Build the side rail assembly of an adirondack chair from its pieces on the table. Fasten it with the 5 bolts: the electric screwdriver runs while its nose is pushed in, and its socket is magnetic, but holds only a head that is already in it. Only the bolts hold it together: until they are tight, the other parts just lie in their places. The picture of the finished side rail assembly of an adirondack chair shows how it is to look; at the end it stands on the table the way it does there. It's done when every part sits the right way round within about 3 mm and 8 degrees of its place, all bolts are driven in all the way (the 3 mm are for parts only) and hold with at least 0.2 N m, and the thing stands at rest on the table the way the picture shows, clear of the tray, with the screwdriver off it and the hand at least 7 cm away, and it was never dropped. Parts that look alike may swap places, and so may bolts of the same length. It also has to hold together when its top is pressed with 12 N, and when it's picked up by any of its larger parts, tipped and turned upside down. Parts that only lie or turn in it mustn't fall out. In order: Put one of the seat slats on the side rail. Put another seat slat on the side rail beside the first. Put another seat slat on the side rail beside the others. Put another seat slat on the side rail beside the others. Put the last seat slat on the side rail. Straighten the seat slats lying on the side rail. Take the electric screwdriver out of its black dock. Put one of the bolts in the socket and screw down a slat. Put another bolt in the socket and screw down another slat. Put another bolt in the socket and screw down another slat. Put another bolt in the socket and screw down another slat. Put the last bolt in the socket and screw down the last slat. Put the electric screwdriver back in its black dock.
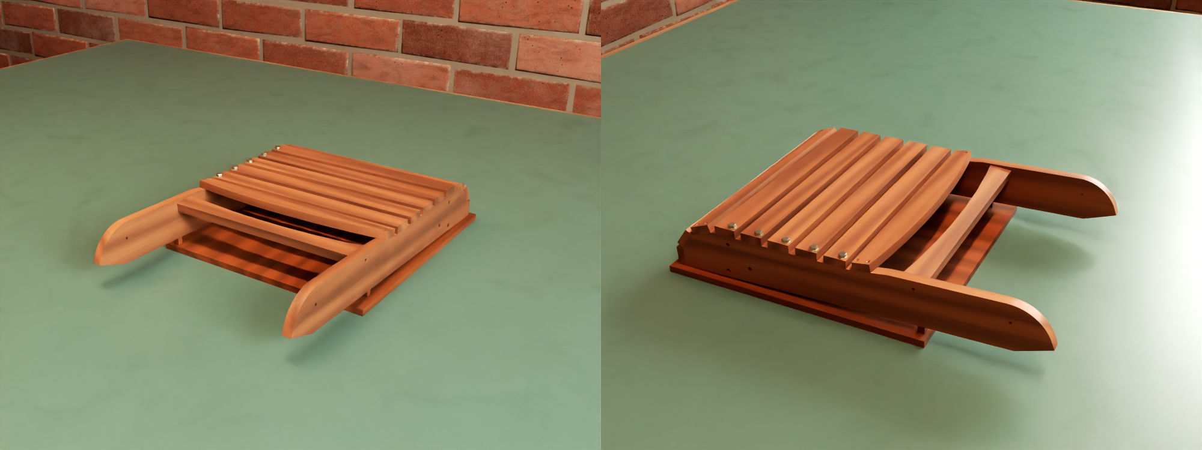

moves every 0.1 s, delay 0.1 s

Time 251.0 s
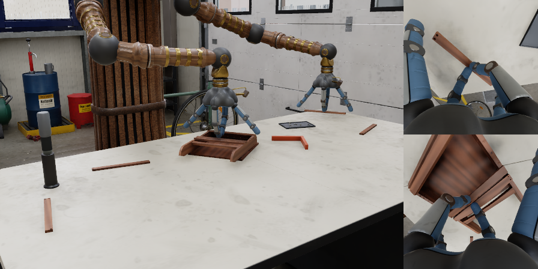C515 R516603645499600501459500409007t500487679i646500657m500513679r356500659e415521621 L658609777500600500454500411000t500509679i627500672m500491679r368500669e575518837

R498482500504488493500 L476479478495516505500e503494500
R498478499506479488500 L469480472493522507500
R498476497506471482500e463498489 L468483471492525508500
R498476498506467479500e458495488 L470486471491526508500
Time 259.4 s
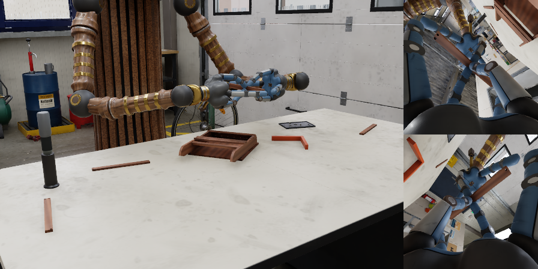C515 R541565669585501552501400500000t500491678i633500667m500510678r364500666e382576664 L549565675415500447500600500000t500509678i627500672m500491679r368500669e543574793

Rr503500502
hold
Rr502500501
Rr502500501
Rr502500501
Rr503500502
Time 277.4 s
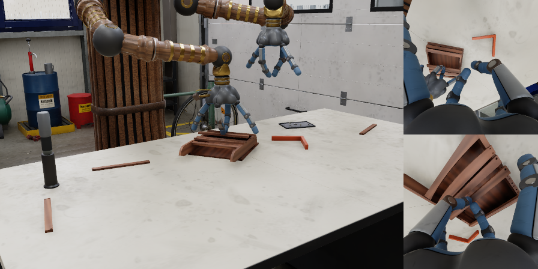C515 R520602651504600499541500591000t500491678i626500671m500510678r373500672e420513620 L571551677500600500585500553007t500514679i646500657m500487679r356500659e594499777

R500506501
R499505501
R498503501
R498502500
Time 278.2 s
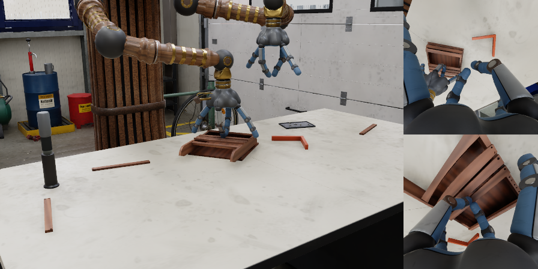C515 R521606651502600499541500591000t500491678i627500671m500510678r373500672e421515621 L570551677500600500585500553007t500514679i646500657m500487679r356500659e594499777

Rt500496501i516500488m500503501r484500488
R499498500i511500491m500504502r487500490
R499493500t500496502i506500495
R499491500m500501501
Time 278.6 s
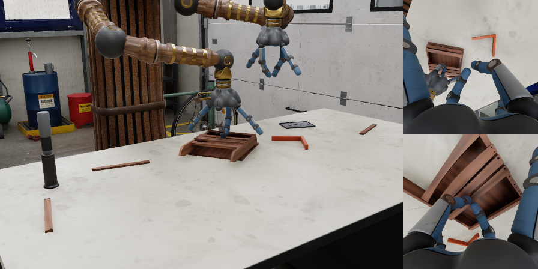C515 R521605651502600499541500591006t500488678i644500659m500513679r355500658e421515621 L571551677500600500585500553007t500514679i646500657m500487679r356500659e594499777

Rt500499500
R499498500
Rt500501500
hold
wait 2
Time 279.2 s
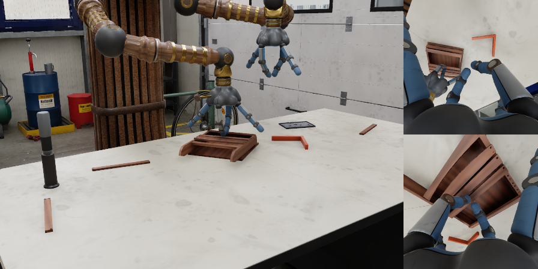C515 R521604651502600499541500591007t500487679i646500658m500514679r353500657e421514621 L571551677500600500585500553007t500514679i646500657m500487679r356500659e594499777

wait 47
R498501501
R498503501500499501500
R498504501
R498504501501499501500
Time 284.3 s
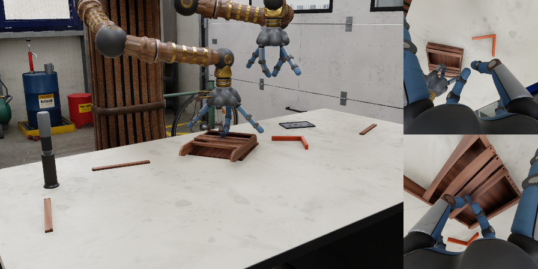C515 R521605651501600499540501592007t500487679i646500658m500514679r353500657e422514621 L571551677500600500585500553007t500514679i646500657m500487679r356500659e594499777

hold
R499500500
Rt500502500m500498500
Rt500505500m500494500
Rt500505500
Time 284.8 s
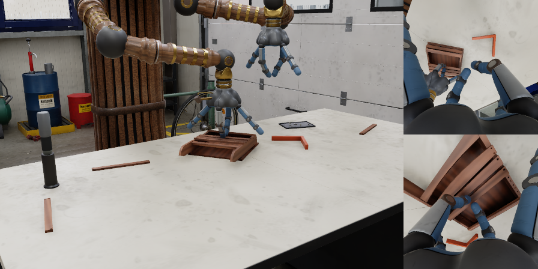C515 R520606651500600500539500592006t500488679i646500658m500513679r353500657e422515621 L571551677500600500585500553007t500514679i646500657m500487679r356500659e594499777

Rt500505499m500494499
Rt500504498i499500501m500493496r502500501
Rt500504497i495500504m500493495r505500505
Ri493500506r507500506
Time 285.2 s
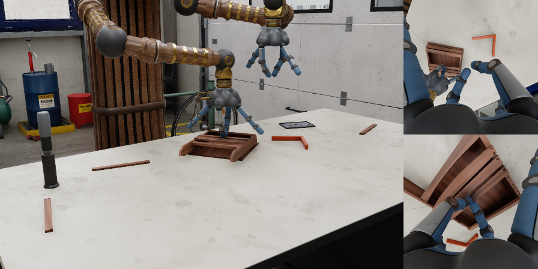C515 R521605651500600500539500592000t500491679i646500658m500509680r354500657e422515621 L571551677500600500585500553007t500514679i646500657m500487679r356500659e594499777

Ri493500506r508500506
Ri492500506r508500506
Ri495500504r507500505
R498499500r508500505
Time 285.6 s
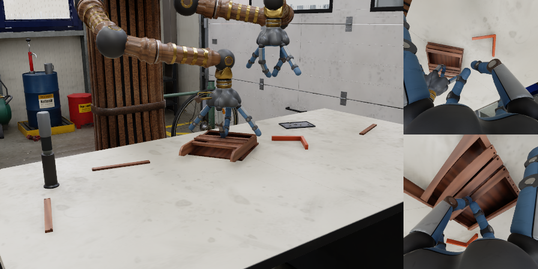C515 R521605651500600500539500592000t500491679i638500665m500509679r364500665e422515621 L571551677500600500585500553007t500514679i646500657m500487679r356500659e594499777

R498497500i497500502r507500504e502496499
R499495500i499500501r506500503
R499494500r503500502
R498494500500501500500i499500500
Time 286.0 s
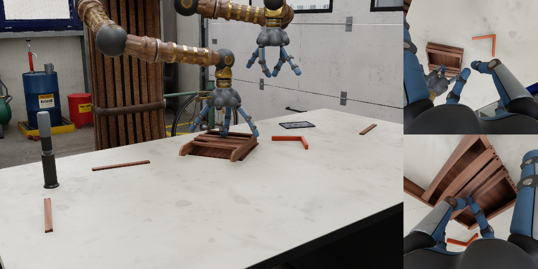C515 R520605651500600500539500592000t500491679i633500668m500509679r372500670e422513621 L571551677500600500585500553007t500514679i646500657m500487679r356500659e594499777

R498495500i501500499
R498496500i500500499
Ri497500502
Ri495500503
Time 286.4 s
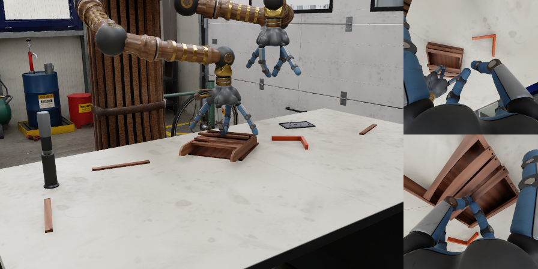C515 R520603651500600500540500592000t500491679i634500667m500509679r373500671e422513621 L571551677500600500585500553007t500514679i646500657m500487679r356500659e594499777

Ri494500504
Ri496500502
Ri497500502
hold
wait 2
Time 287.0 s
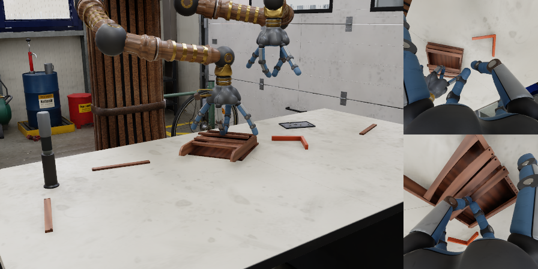C515 R520603651500600500540500592000t500491679i626500672m500509679r373500672e422513621 L571551677500600500585500553007t500514679i646500657m500487679r356500659e594499777

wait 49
R499501500
R499503500501501500500
R499505501
R498505501500500500500
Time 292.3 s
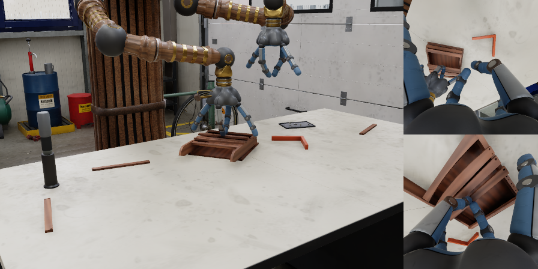C515 R520604651500600501541500591000t500491679i626500672m500509679r373500672e422513621 L571551677500600500585500553007t500514679i646500657m500487679r356500659e594499777

R498503501
R499501500
R499501500
R499502500
R499502500t500503498i505500497m500496497r495500497
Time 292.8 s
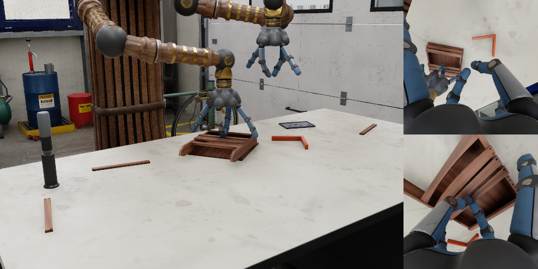C515 R520605651500600500541500591000t500491679i626500672m500509679r373500672e422514621 L571551677500600500585500553007t500514679i646500657m500487679r356500659e594499777

Rt500499499i513500491m500500499r487500491
Rt500496500i515500489m500504500r483500487
Ri514500489r486500489
R499499500t500496501m500504501
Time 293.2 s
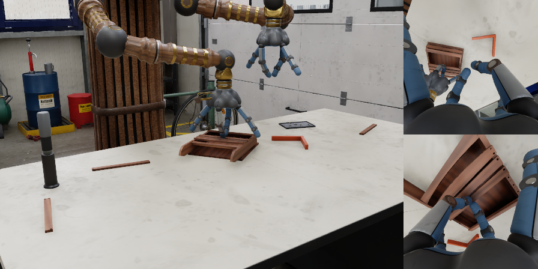C515 R520606651500600500541500591000t500490678i637500665m500510678r362500664e422515621 L571551677500600500585500553007t500514679i646500657m500487679r356500659e594499777

Rt500496501i505500496
hold
hold
R498495500t500500501
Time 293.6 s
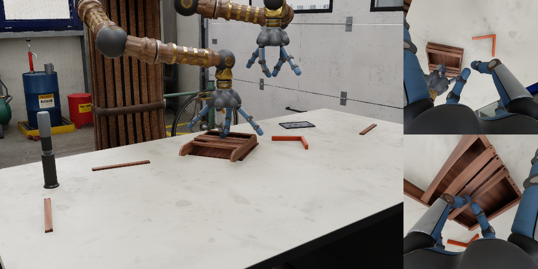C515 R520606651500600500541500591008t500486679i646500657m500513679r355500658e422515621 L571551677500600500585500553007t500514679i646500657m500487679r356500659e594499777

R498492500
R499493500t500501500
R499497501
hold
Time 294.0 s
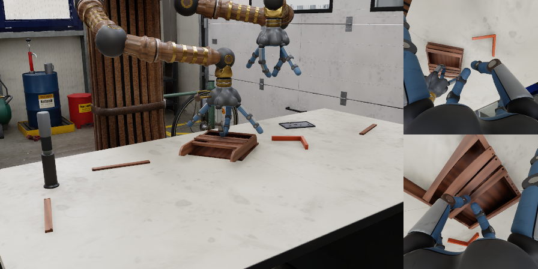C515 R520604651500600500541500591008t500486680i646500658m500514679r355500658e422514621 L571551677500600500585500553007t500514679i646500657m500487679r356500659e594499777

hold
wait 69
R498498500
R494493498
R487487494500499500500
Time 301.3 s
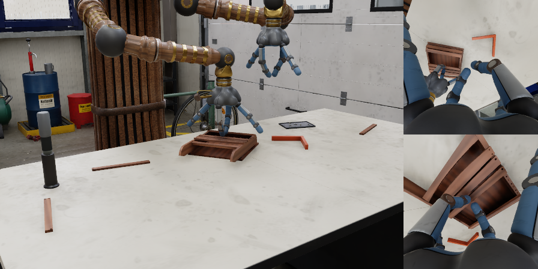C515 R520603651500600500541500591007t500487679i646500658m500514679r355500658e422514621 L571551677500600500585500553007t500514679i646500657m500487679r356500659e594499777

R473488487500496500500e477491488
R461491481500493500500
R457494477500491500500 L498499500
R457497475500490500500e459493488
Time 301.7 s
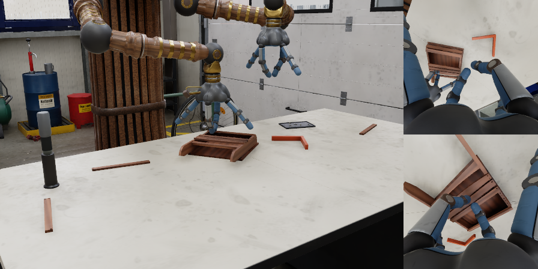C515 R507599645500600500534500594007t500487679i646500658m500514679r355500658e410510616 L571551677500600500585500553007t500514679i646500657m500487679r356500659e594499777

R456499476501490501500
R454500478501489501500
R453500478500488500500e456491493
R454498477500488500500
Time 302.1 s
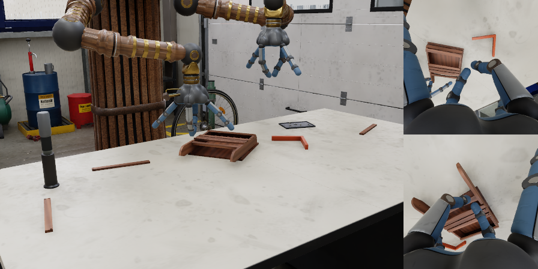C515 R490598636500600500519499598007t500487679i646500658m500514679r355500658e390507612 L571551677500600500585500553007t500514679i646500657m500487679r356500659e594499778

R455499477500488501500
R455501478500487501500
R456501478500487500500e460488501
R456501478500488500500
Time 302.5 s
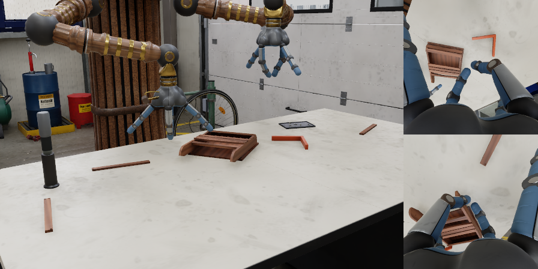C515 R467599625501600500497500600007t500487679i646500658m500514679r355500658e369503611 L570551677500600500585500553007t500514679i646500657m500487679r356500659e594499778

R454502478500488501500
R453503478500489501500e460488508
R455502478500490500500
R457504479500490500500
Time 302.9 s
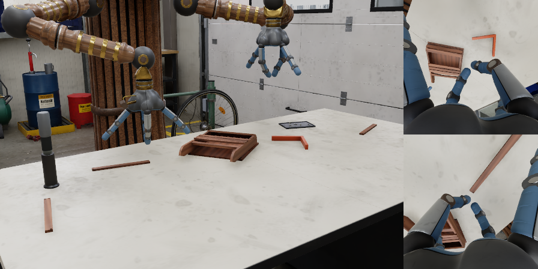C515 R447600615500600500479500598007t500487679i646500658m500514679r355500658e349497614 L570551677500600500585500553007t500514679i646500657m500487679r356500659e594499778

R459510479500491500500
R462516480499493500500e475498509
R474519488499496500500
R488517496500498501500
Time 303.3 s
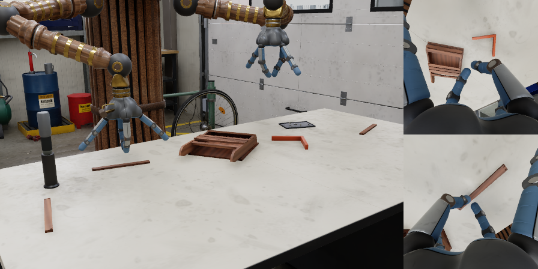C515 R429606607501600500466500594007t500487679i646500658m500514679r355500658e334494620 L570551677500600500585500553007t500514679i646500657m500487679r356500659e594499777

R497509500
hold
hold
hold
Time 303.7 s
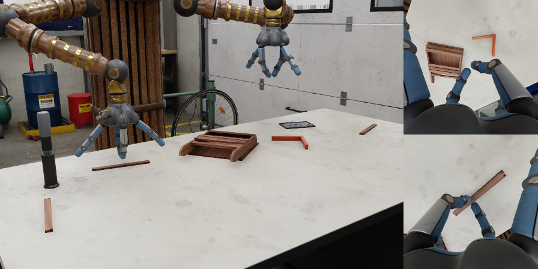C515 R428609607500600500465500594007t500487679i646500658m500514679r355500658e333496620 L570551677500600500585500553007t500514679i646500657m500487679r356500659e594499777

hold
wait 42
R499502502
R498506505
R497511507
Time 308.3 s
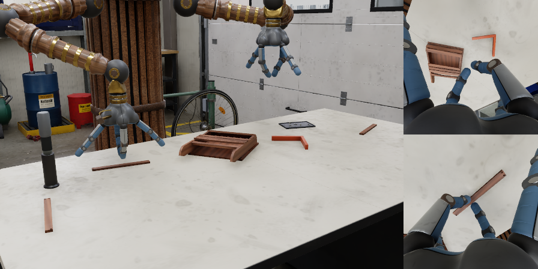C515 R427610607500600500465500594007t500487679i646500658m500514679r355500658e333496620 L570551677500600500585500553007t500514679i646500657m500487679r356500659e594499777

R496515508499500499500
R496516507
R498513505
R499507503
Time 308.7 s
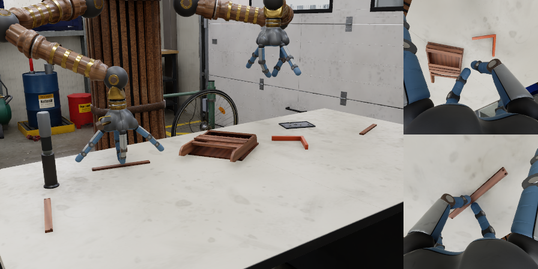C515 R426616610501600500465501594007t500487679i646500658m500514679r355500658e332501622 L570551677500600500585500553007t500514679i646500657m500487679r356500659e594499777

hold
R499500501
Rt500503499m500498500
Rt500506500m500495500
hold
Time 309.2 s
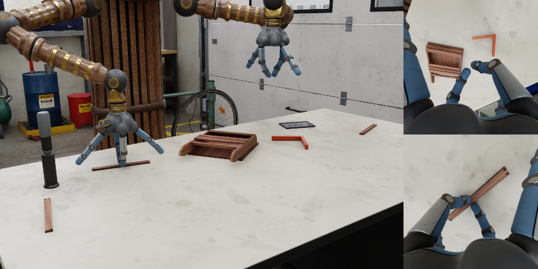C515 R426618610501600499465501594006t500487679i646500658m500513679r355500658e332502622 L570551677500600500585500553007t500514679i646500657m500487679r356500659e594499777

Rt500505500m500494500
Rt500502499m500495498
Rt500504497i497500503m500492495r504500504
R500502500i494500506r506500505
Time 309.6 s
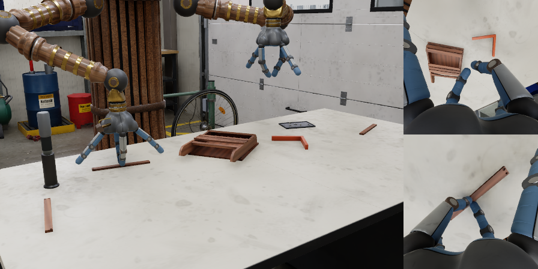C515 R426617610501600499465501594000t500491680i646500658m500511680r355500658e332502622 L570551677500600500585500553007t500514679i646500657m500487679r356500659e594499777

R500500500i492500507r508500506
R500498500i493500506r508500506
R499494501r508500506
R499488502i497500502r507500505
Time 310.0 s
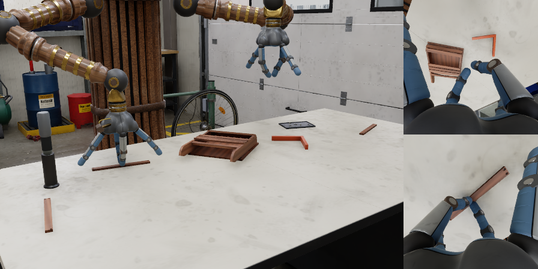C515 R426617610501600500465501594000t500491679i639500664m500510679r362500664e332502622 L570551677500600500585500553007t500514679i646500657m500487679r356500659e594500777

R499484501r508500505
R500484500r506500504
R500490500i497500502
Ri496500503
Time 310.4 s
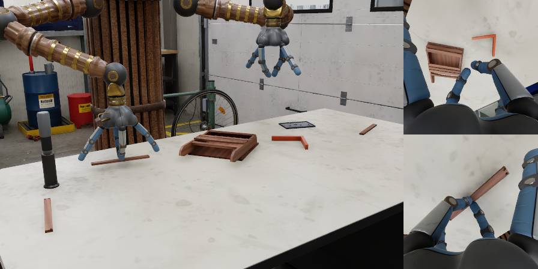C515 R426611610501600499466501594000t500491679i635500667m500510679r372500670e331498622 L570551677500600500585500553007t500514679i646500657m500487679r356500659e594499777

Ri496500503
hold
R500499501
Ri500500499
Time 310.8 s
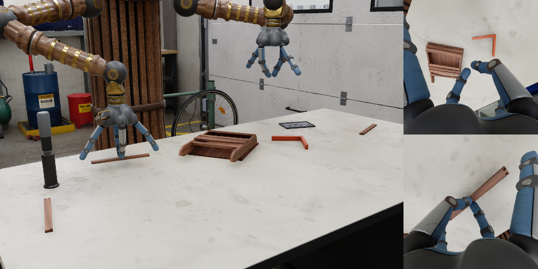C515 R426611610501600499466501594000t500491679i631500670m500510679r373500672e331498622 L570551677500600500585500553007t500514679i646500657m500487679r356500659e594499777

Ri501500499
Ri499500500
Ri496500502
hold
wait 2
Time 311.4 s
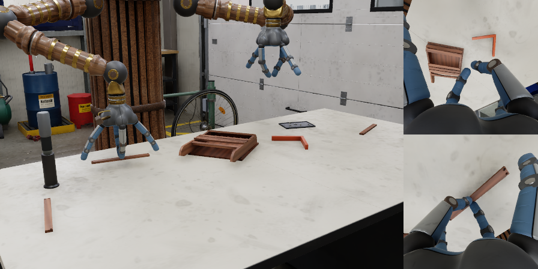C515 R426611610501600499465501594000t500491679i627500671m500510679r373500672e331498622 L570551677500600500585500553007t500514679i646500657m500487679r356500659e594499777

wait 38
R501496502 L497502500499500502500e500496500
R505489503501501499500 L493506498497500505500e500499504
R514483507503505496500 L487512496494500509500
R525481513507510491500 L481519495490500515500
